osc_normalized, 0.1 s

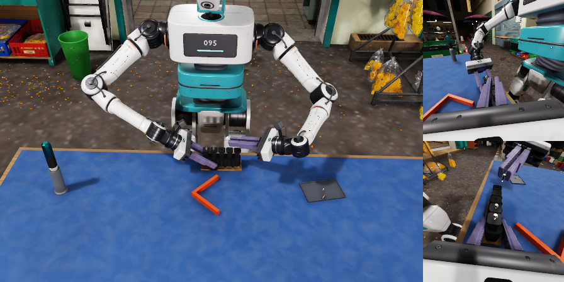R 374 25 27, -2 84 -55, 100 2 0, 41. L 383 97 137, -38 -88 -27, -92 36 13, 8. Base. Camera 1529 54 1082, -77 -2 -64, -4 100 1

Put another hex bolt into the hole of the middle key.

[0.000, 0.000, 0.000, 0.000, 0.000, 0.000, 0.99, -0.022, -0.057, -0.041, -0.046, -0.035, -0.023, 1.00, 0.000, 0.000, 0.000]
